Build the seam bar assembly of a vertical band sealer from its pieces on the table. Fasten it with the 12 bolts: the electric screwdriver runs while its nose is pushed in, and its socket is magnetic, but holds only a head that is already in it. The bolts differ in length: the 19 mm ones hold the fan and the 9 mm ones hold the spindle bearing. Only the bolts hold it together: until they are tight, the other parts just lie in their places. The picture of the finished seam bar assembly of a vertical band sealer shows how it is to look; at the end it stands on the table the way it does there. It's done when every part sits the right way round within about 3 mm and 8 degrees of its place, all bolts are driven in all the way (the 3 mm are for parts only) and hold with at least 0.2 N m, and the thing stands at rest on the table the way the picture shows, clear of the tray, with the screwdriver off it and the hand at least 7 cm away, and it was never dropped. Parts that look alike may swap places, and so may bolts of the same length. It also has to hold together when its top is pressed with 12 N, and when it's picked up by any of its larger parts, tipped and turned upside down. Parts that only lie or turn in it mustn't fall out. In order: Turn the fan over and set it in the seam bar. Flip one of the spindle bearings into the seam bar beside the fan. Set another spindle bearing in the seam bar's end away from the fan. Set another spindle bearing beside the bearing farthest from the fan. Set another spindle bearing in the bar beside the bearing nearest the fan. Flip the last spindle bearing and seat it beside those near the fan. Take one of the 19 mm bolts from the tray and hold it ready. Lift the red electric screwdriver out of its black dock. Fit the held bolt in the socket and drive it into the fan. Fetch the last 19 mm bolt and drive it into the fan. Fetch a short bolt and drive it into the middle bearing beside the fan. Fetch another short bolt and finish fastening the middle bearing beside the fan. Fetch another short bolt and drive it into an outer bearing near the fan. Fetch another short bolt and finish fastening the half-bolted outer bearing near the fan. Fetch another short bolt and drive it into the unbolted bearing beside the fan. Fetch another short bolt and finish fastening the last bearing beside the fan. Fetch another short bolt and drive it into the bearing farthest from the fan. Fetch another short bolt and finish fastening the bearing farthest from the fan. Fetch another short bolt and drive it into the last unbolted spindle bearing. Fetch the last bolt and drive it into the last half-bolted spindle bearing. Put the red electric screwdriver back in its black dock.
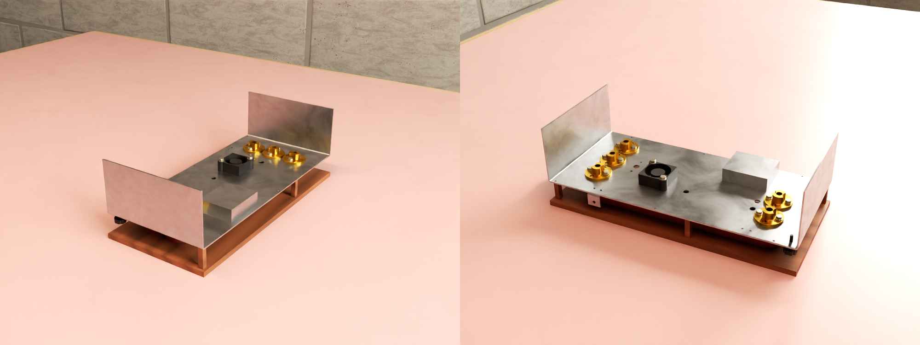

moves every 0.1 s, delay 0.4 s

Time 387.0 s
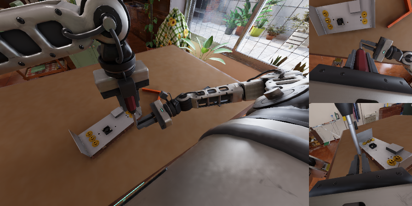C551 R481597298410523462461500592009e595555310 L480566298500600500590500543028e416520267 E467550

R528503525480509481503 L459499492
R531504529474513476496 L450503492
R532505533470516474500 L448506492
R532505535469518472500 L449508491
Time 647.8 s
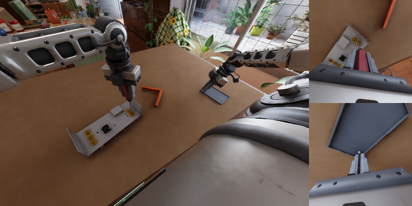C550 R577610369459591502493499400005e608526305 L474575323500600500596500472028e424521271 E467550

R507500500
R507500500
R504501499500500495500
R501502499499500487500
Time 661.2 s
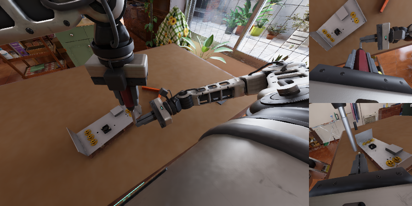C550 R482590300410523463462500592001e597547314 L483556298500600499600500496028e418509267 E467550

L499501502500517500500
L499501503500517500500
L500501503500517500500
L500502501500517500500
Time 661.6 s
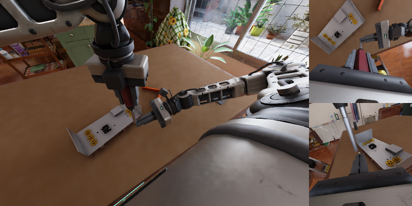C550 R482590300410523463462500592001e597547314 L483556299500600499599500483028e419510267 E467550

L500502500500514500500
L500501500500507500500
L500501500500502500500
L500502500
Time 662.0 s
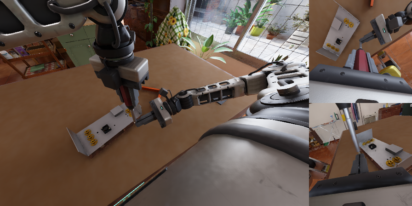C550 R482590300410523463462500592001e597547314 L483557300500600499591500458028e419512267 E467550

L500502500
L500502500
L500502500500497500500
L500501500500489500500
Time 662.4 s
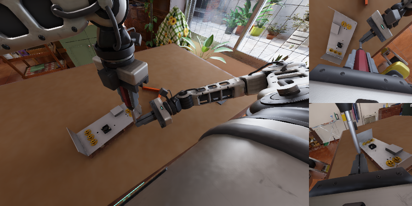C550 R482590300410523463462500592001e597547314 L483558300500600500585500447028e419513268 E467550

L499500500500489500500
L499499500500499500500
L500499500500509500500
L501499500500515500500
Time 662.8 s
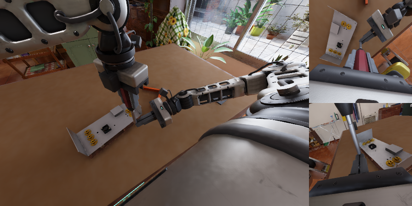C550 R482590300410523463462500592001e597547314 L483559300500600499586500448028e419513268 E467550

L501500500500516500500
L501500500500514500500
L500500500500506500500
L500499500501493500500
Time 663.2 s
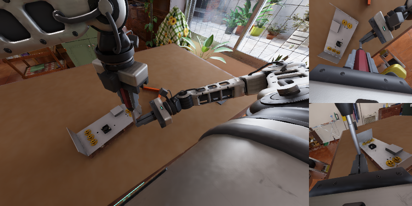C550 R482590300410523463462500592001e597547314 L482559300500600499587500451028e419513268 E467550

L500499500501488500500
L500499500500492500500
hold
hold
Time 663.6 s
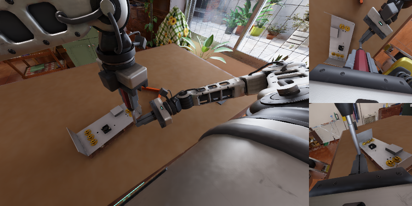C550 R482590300410523463462500592001e597547314 L483559300500600499577500436028e419514268 E467550

hold
Le499495498
hold
hold
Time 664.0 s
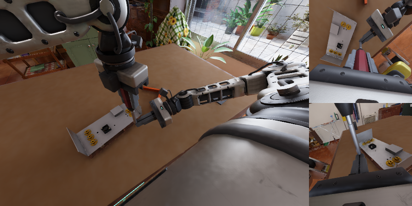C550 R482590300410523463462500592001e597547314 L483559300500600499584500445028e419513268 E467550

hold
hold
hold
hold
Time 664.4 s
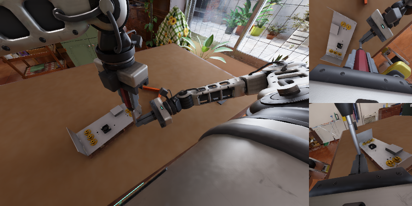C550 R482590300410523463462500592001e597547314 L483559300500600499584500445028e419512267 E467550

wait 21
R500500500500500500514
R500500500500500500508
hold
hold
R502500501 L499499501
R507499503 L497497504
R514496506 L494496509
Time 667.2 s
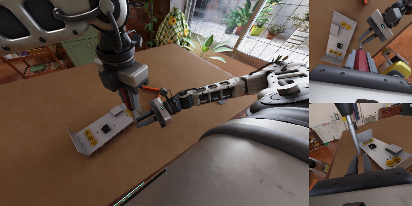C550 R482590300410523463462500592010e597547314 L483559300500600500584500445028e419512267 E467550

R523492509 L490498517
R531488513 L485505524501500500500
R537485516 L482513530
R538486517 L481520531
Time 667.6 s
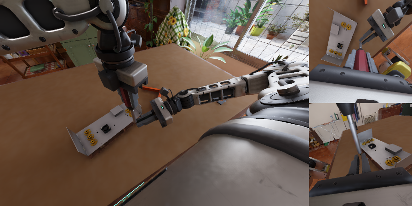C550 R484590300410523463462500592009e598546314 L482559301500600499584500445028e419512267 E467550

R533491514 L484523526
R524497510 L488522518
R515502506 L494517510
R508504503 L498511504
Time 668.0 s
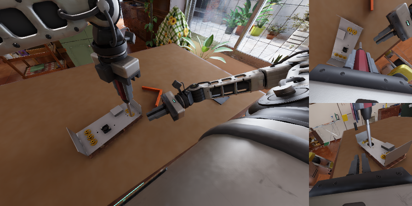C550 R496585306410523463462500592009e605534308 L476561311500600500584500445028e418514268 E467550

L499505502
L499501500500500499500
hold
hold
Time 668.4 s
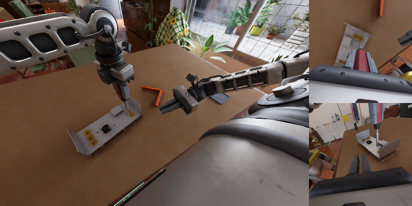C550 R507583310410523463462500593009e608526304 L471569319500600500584500445028e419519269 E467550

L501499500
hold
hold
hold
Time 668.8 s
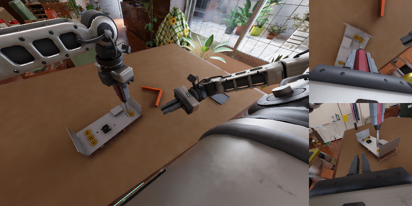C550 R508584311410523463462500592009e608527304 L470572319501600500584500445028e418520269 E467550

hold
hold
hold
hold
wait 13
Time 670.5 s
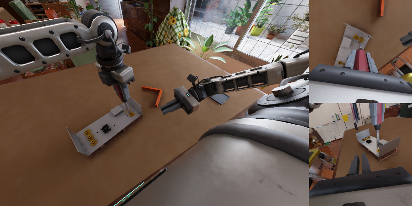C550 R508584311410523463462500592009e608527304 L471572319501600500584500445028e419520269 E467550

hold
hold
hold
hold
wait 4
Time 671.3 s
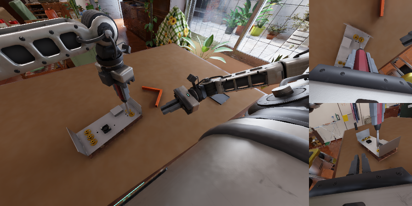C550 R508584311410523463462500592009e608527304 L471572319501600500584500445028e419520269 E467550

L500501500
L501502501
L501503501
L500503500
L500504500
L500503500
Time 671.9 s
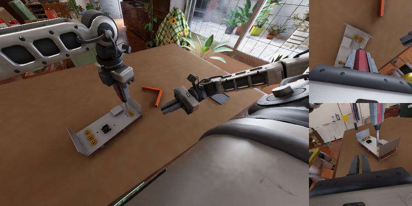C550 R508584311410523463462500592009e608527304 L471572319501600500584500445028e419520269 E467550

L500503500
L500502500
L500502500
L500501500
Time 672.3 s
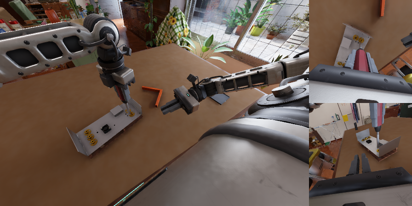C550 R508584311410523463462500592009e608527304 L471574320501600500584499445028e419521269 E467550

hold
L500500500
hold
hold
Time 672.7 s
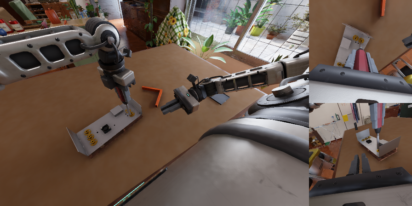C550 R508584311410523463462500592009e608527304 L471575320501600500584499445028e419522269 E467550

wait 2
L500500500
L500503500
L500504500
L500504500
L500505500
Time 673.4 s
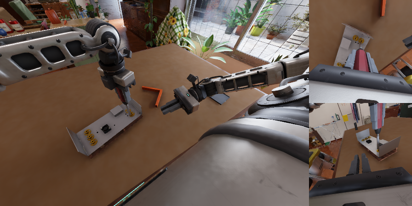C550 R508584311410523463462500592009e608527304 L471576320501600500584500445028e419522269 E467550

L500505500
L500505500
L500505500
L500505500
